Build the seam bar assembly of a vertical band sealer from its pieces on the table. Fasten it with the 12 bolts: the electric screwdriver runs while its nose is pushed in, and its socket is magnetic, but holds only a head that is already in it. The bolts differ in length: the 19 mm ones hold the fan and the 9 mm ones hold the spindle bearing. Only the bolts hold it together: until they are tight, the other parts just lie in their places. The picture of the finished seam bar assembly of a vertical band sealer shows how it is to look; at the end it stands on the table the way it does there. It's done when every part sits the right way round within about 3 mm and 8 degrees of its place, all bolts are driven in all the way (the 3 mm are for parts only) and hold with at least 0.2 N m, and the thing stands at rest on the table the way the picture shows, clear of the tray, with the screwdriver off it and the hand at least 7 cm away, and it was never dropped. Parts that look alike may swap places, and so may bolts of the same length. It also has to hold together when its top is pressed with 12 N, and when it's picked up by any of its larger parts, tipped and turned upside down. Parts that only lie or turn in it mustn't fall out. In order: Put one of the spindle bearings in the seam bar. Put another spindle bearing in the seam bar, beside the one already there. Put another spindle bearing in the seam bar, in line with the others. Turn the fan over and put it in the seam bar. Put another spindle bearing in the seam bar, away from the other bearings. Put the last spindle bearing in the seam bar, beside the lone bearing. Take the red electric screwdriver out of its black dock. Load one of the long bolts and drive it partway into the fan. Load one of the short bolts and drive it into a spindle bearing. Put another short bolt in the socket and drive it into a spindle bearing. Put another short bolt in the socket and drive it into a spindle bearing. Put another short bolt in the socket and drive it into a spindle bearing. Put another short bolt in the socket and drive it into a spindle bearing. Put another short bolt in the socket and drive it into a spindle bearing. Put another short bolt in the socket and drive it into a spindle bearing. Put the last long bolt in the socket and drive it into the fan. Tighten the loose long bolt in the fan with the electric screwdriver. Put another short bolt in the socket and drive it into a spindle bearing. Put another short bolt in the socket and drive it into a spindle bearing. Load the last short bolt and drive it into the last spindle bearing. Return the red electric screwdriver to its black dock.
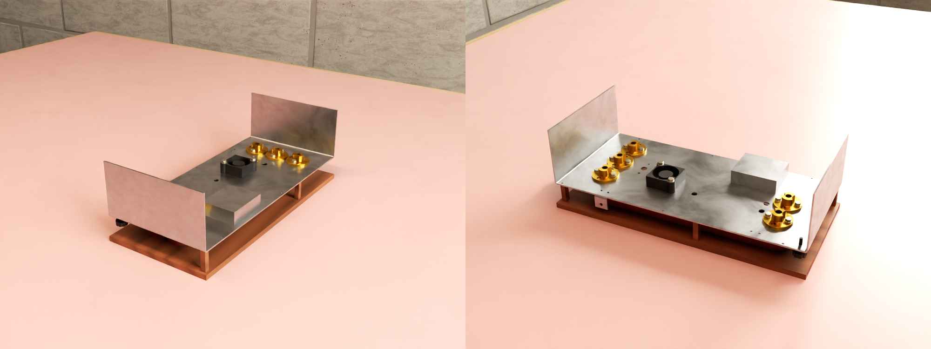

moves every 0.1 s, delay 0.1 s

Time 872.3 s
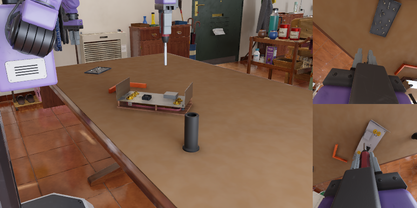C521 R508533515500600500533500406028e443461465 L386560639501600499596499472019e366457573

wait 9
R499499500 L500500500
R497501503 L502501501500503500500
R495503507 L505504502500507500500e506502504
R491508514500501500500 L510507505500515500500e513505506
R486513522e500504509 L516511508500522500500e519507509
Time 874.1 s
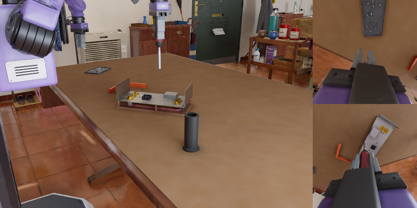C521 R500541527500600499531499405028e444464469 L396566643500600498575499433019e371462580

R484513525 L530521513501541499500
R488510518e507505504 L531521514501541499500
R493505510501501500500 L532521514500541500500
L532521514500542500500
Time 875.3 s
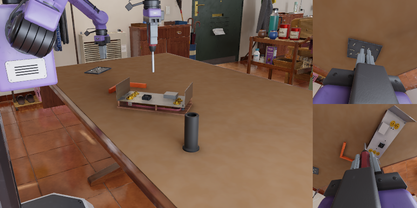C521 R496545534500600500529500404028e446466471 L421583655500600498466498406008e375482602

L501500500
hold
hold
R500499500
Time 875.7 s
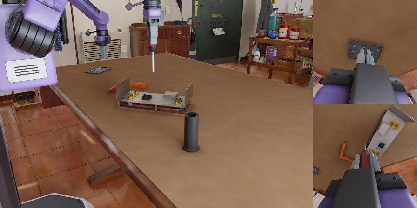C521 R496545534500600500529500404028e446466471 L421583655499600499465499406008e376482602

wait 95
L500501501500497499500
L499502502499493499500
L498503504499485498500
L497505506499478497500
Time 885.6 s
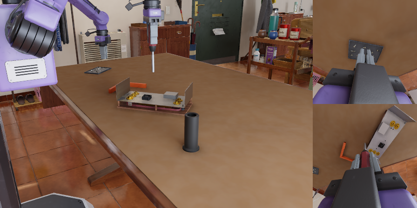C521 R496545534500600500529500404028e446466471 L421583656500600499469499405008e376482602

L497507509500470495500
L497508512500464494500
L496509514500460494500
L496509515501458494500
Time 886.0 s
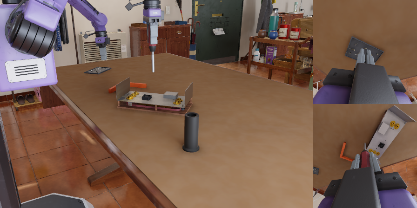C521 R496545534500600500529500404028e446466471 L420586659506600499502499400008e377483603

L496509515502457494500
L496509516503457494500
L495509516503457494500
L494508516504458494500
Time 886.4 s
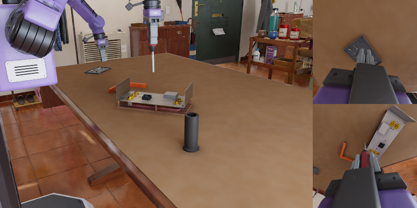C521 R496545534500600500529500404028e446466471 L419589664511599505549499413008e380484602

L494508516505458495500
L494508517505458496500
L494509516505462497500
L494510513505467497500
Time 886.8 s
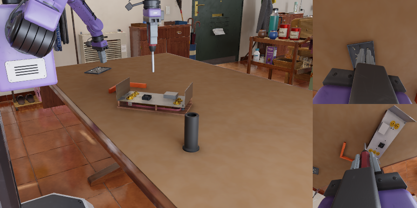C521 R496545534500600500529500404028e446466471 L417592669511598515584499445008e386485600

L495511510504475498500
L496512506503483499500
L497510504501490500500
L499508501
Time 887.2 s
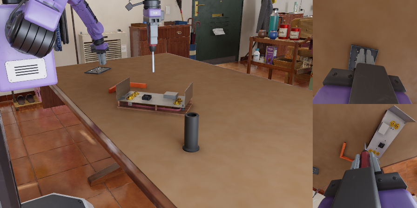C521 R496545534500600500529500404028e446466471 L416596672508597522596499470008e391488599

L500505500
hold
hold
hold
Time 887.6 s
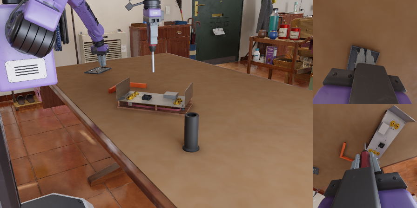C521 R496545534500600500529500404028e446466471 L416598672507597522596499473008e391489600

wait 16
L499501499
L499503499
L499504499
L500505499
L500505500
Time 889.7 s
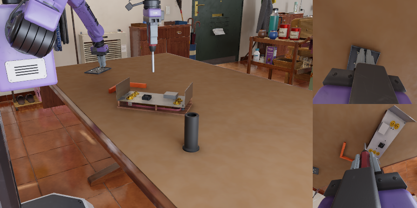C521 R496545534500600500529500404028e446466471 L415599672507597522596499473008e391490600

L500505500
L500504500
L500503499
L500503499
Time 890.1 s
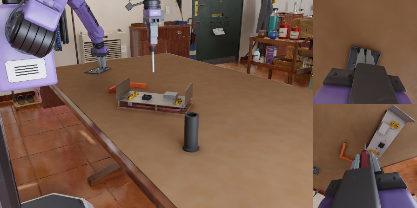C521 R496545534500600500529500404028e446466471 L416600672507597522596499473008e392491600

L500503499
hold
L500500500
hold
hold
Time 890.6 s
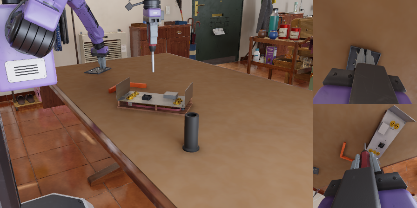C521 R496545534500600500529500404028e446466471 L416600672507597522596499473008e392491600

hold
hold
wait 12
L499500500500500500503
L499500499501500500503
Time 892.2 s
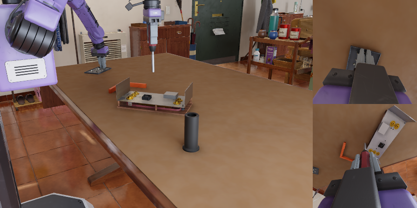C521 R496545534500600500529500404028e446466471 L416600672507597522596499473009e392491600

L499500499501500500496
hold
hold
L500500500
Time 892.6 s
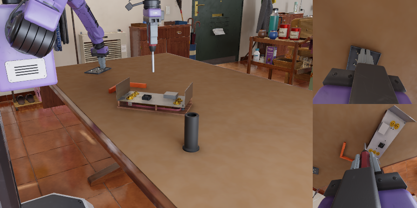C521 R496545534500600500529500404028e446466471 L415600672507597523596499473003e392490600

L500500500499500500495
hold
hold
hold
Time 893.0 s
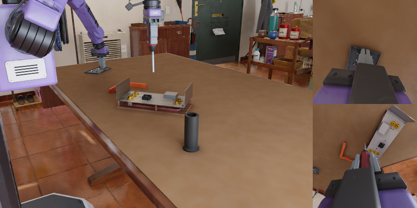C521 R496545534500600500529500404028e446466471 L415600672507597522596499473002e392491600

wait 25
L500499500
R500500500 L500497500
L500494500
R500501499 L500490500
L502488497
